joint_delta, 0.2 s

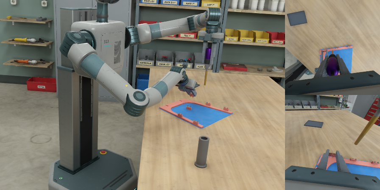R joints 60 2 -75 99 -121 55 2, 495 307 59, 4 79 -62, 100 -5 0, 28. L joints 107 53 -87 106 -76 104 -38, 563 315 258, 1 1 -100, 100 -6 0, 34. Torso joints 592. Base. Camera 1167 -1331 632, -50 80 -33, 84 54 6

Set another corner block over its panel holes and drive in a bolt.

R498491498493490501508472 L501500500500501501500466 B500500500
